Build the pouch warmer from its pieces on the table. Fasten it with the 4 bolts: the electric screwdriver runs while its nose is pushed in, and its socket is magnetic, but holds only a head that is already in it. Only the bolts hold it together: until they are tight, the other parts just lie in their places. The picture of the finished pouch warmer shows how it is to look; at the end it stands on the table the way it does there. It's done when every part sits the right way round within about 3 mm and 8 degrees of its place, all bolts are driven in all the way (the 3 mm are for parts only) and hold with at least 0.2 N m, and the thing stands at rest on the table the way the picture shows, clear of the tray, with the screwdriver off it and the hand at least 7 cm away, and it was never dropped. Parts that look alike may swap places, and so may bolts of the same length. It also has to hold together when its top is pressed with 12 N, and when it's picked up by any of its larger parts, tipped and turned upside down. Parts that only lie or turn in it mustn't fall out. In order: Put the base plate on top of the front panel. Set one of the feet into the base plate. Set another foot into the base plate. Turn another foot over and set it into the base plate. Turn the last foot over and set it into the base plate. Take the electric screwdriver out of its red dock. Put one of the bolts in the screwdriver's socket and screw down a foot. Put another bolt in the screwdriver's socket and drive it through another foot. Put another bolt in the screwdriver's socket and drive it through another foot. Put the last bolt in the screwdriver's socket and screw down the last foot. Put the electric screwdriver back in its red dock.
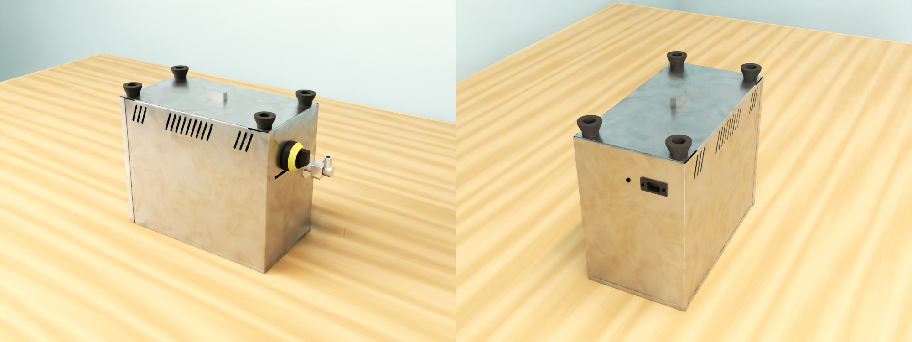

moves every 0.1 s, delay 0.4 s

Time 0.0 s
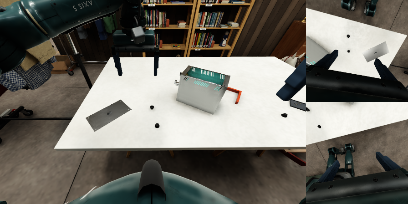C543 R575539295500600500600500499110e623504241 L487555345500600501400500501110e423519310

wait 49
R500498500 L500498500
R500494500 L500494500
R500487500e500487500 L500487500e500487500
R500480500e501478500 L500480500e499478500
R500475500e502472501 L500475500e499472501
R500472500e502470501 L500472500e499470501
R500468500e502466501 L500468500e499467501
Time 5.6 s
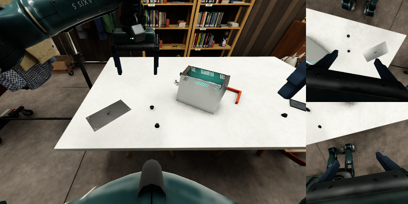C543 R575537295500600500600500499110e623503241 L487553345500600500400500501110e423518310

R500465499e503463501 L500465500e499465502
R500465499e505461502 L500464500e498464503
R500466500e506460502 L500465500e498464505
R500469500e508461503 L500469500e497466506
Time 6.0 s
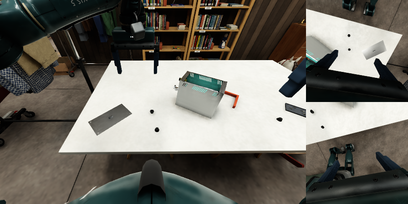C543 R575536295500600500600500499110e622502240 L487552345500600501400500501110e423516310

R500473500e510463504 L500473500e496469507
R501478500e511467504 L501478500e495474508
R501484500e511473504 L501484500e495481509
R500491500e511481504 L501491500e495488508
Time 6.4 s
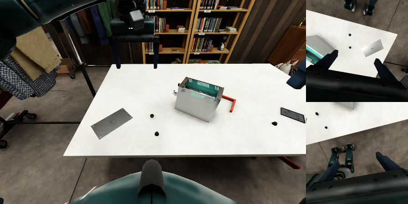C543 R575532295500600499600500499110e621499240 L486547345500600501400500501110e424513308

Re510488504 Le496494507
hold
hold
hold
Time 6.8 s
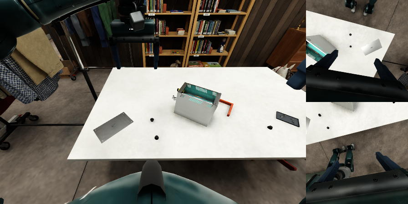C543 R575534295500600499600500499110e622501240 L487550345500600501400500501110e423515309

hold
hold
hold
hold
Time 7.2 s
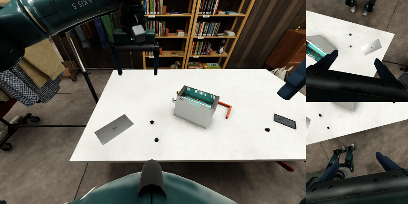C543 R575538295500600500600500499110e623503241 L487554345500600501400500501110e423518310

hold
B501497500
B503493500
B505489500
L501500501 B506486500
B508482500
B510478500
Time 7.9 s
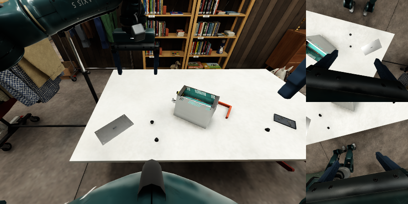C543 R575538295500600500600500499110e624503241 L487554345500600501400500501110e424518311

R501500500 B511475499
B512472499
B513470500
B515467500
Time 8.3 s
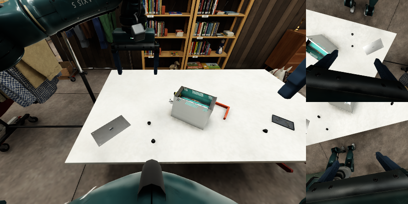C543 R575538295500600500600500499110e625503241 L487553345500600501400500501110e424518311

B516465500
B516463499
B516462500
B517461500
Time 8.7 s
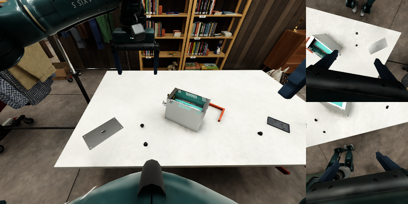C543 R575538295500600500600500499110e625503242 L487553345500600501400500501110e425518311

B518460500
B518460499
B518460499
B517460499
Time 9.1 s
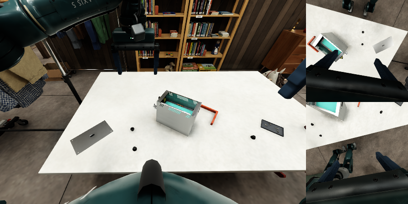C543 R575538295500600500600500499110e625503242 L487553345500600501400500501110e425518311

B517461500
B516462500
B516464500
B515466499
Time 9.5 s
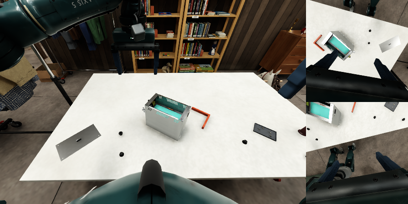C543 R575538295500600500600500499110e625503242 L487553345500600501400500501110e425518311

B514469499
B513472500
B511475500
B510478500
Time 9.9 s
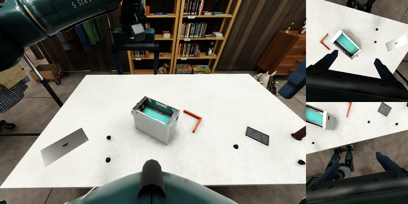C543 R575538295500600500600500499110e625503241 L487553345500600501400500501110e425518311

B508481500
B507484500
B505488500
B503492500
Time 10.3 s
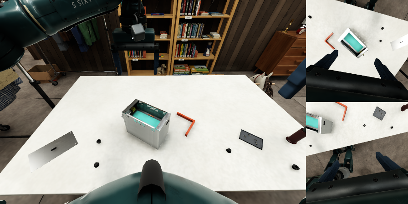C543 R575538295500600500600500499110e624503241 L487554345500600500400500501110e424518310

hold
hold
hold
hold
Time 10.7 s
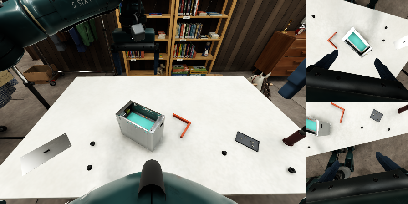C543 R575538295500600500600500499110e623503241 L487554345500600500400500501110e423518310

hold
hold
hold
hold
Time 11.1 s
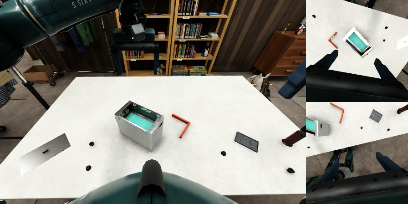C543 R575538295500600500600500499110e623503241 L487553345500600501400500501110e423518310

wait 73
L499500500500500500460
L492506499500499500460e491499497
L483513497500497500460e481498494
L471520496500495500460
L462526495500494500460
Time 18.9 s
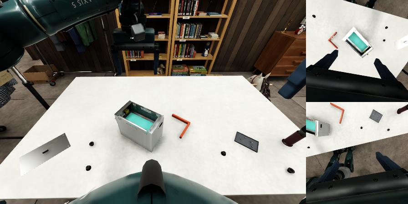C543 R575538295500600500600500499110e623503241 L487553345500600501400500501110e423518310

L457531494500493500463
L456531493500493500500e460515483
L456531493500493500500
L457532493499493500500
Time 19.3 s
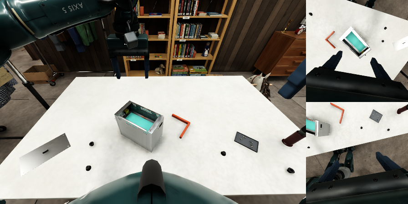C543 R575538295500600500600500499110e623504241 L478560344500600501400500496077e411520307

L457532494499493500500
L456531495500493500500
L456531495500493500500
L456531495500493500500
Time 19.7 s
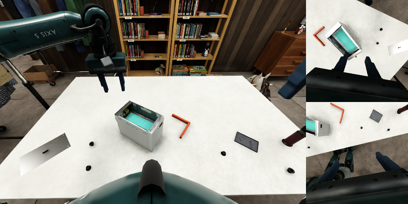C543 R575538295500600500600500499110e623504241 L460573342500600501401500486044e395527300

L456531495500493500500
L456531494500493501500
L456532494500493501500
L456532494500493500500
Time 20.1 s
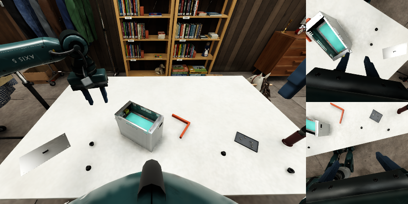C543 R575538295500600500600500499110e623504241 L441586340500600500403501476044e383535289

L455532494500493500500
L455531493500493500500
L455531494500493500500
L456531494500493500500
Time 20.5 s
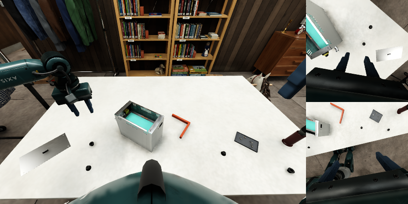C543 R575538295500600500600500499110e623504241 L423599338500600501406500466044e374540278

L456531494500493501500
L456531493500493501500
L456531493500493500500
L456531493501493500500
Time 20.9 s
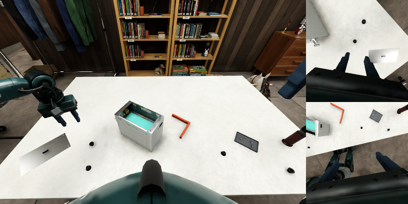C543 R575538295500600500600500499110e623504241 L404613335500600500410500457044e369544269

L456531494501493500500
L456531494500493500500
L456531494500493501500e502505503
L457531494500493501500
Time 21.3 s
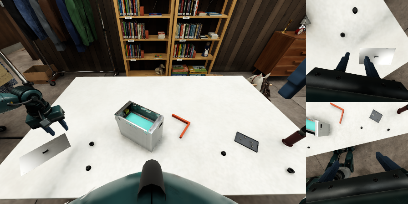C543 R575538295500600500600500499110e623504241 L385626332500600500415500448044e367547263

L458532495500493500500
L461533495500494500500
L472529496501496501500
L485524497501498501500
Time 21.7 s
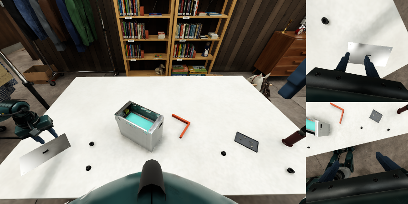C543 R575539295500600500600500499110e623504241 L367640330500600500420500440044e368550264

L494514499
hold
hold
hold
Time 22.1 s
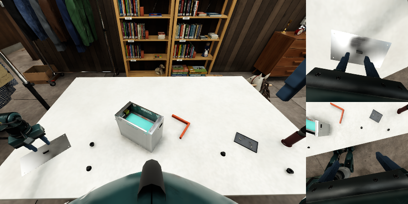C543 R575539295500600500600500499110e623504241 L353653328500600500425500434044e371557268

hold
hold
hold
hold
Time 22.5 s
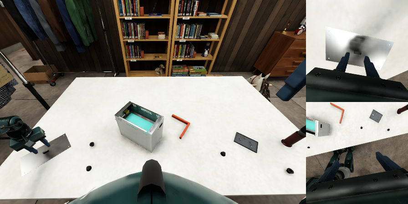C543 R575539295500600500600500499110e623504241 L352655328499600500425500434044e371558269

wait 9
L500501500
L500505499
L501511498500499500500
L501513498
L501511499
L500509499
L501509500
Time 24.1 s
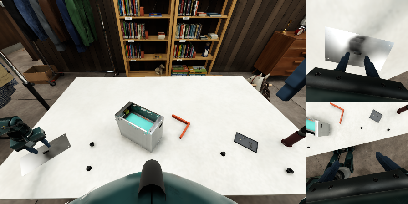C543 R575539295500600500600500499110e623504241 L352657328500600500425500433044e372559269

L500506500
L500503500
hold
hold
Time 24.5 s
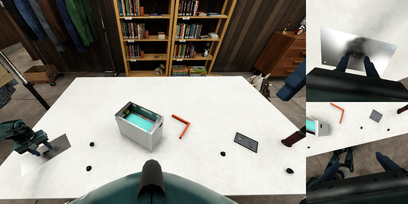C543 R575539295500600500600500499110e623504241 L352662327499600500426500433044e373562270

L500500500500500500460
L500500500500500500460
L500500500500500500460
L500500500500500500467
hold
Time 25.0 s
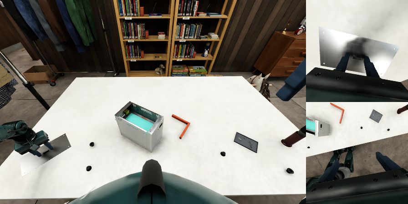C543 R575539295500600500600500499110e623504241 L353662327500600500426500433044e373562271

hold
hold
hold
hold
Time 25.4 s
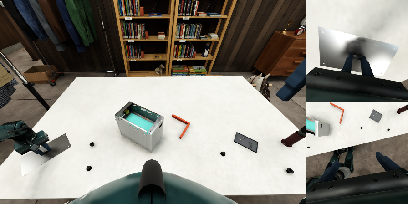C543 R575539295500600500600500499110e623504241 L353662327500600500426500433023e373562271

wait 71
L501497500
L503487500500499500500
L507476501500496500500
L518468503500491499500
L530466505499487499500
L538468507499484500500
L542471508500482500500
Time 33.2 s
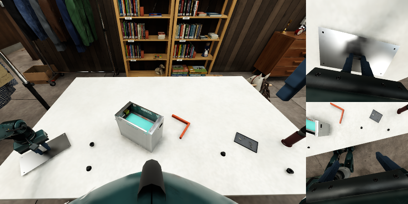C543 R575539295500600500600500499110e623504241 L354657327499600500427500431023e371559268

L545475508500481499500
L545477507500480499500
L545478506500480500500
L545478506500480500500
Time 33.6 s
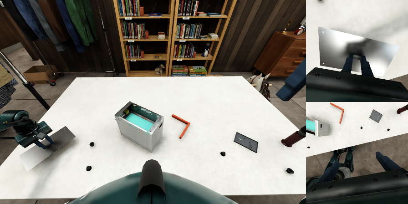C543 R575539295500600500600500499110e623504241 L368644330499600500444500417023e368552265

L546478507500481499500e504495511
L546478507500481499500
L545478507500480500500
L546478506499480500500
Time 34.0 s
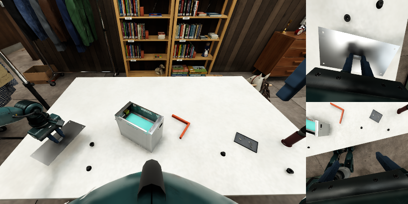C543 R575539295500600500600500499110e623504241 L387635332499600501469500405023e369550266

L545477507500480499500
L545478507500481499500e510496522
L544478507500481500500
L544477506500481500500
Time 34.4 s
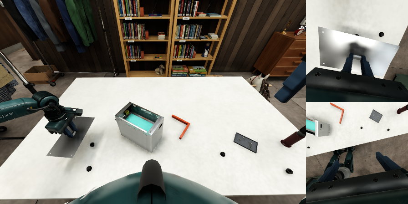C543 R575540295500600500600500499110e624505241 L406627335499600500497500400023e371550272

L545477507500480500500
L545481507499480500500
L546483507500480499500
L546485507500481499500
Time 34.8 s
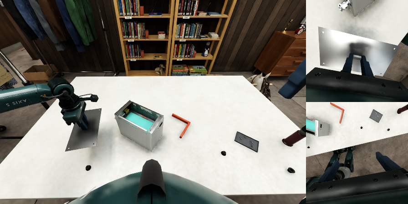C543 R575537295500600500600500499110e623503241 L424615337500600501525501403023e376545281

L547486507500481500500
L548488507500481500500
L549493507500481500500
L549498507500481500500
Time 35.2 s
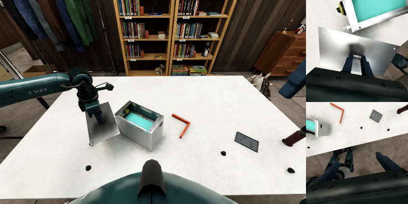C543 R575538295500600500600500499110e623503241 L443608340500600500551500414023e386545293

L548504508500481500500
L544509509500483500500
L532514509501488499500
L518516507501494499500
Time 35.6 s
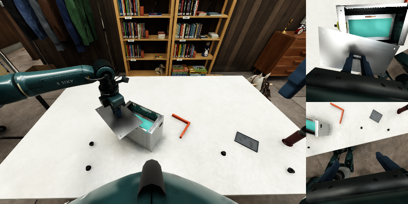C543 R575538295500600500600500499110e623503241 L464605343499600500573500431023e400545304

L506511504
L501503501
L500499500500500500500
hold
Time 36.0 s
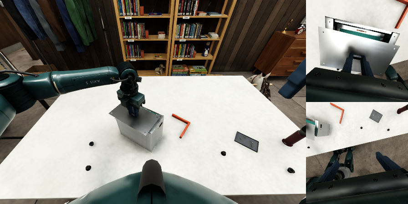C543 R575538295500600500600500499110e623503241 L478610346500600500584500446023e412548310

hold
hold
hold
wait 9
L502500502
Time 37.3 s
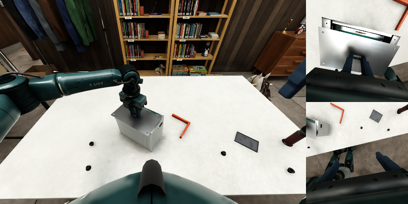C543 R575538295500600500600500499110e623503241 L478611346500600500584500446023e413549310

L505502507500499501500
L507504511499499501500
L507505511
L505505508
L503505504
L501504502
L501503500
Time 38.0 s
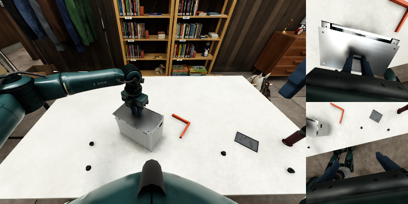C543 R575538295500600500600500499110e623503241 L480612349499600499585501447023e417549312

L500502500
hold
L500500500
hold
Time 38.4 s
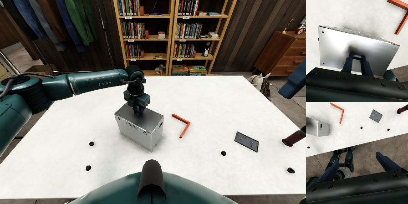C543 R575538295500600500600500499110e623503241 L481614351499600500584501447023e419550312

hold
hold
L500500500
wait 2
L500501500
hold
L500502500
hold
L500500500
hold
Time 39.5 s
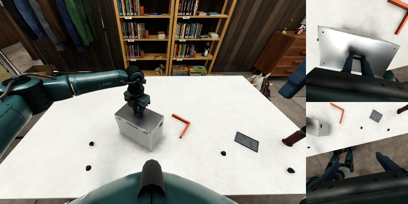C543 R575538295500600500600500499110e623503241 L481614351499600499584500446023e419551312

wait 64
L500500500500500500517
hold
hold
hold
hold
hold
hold
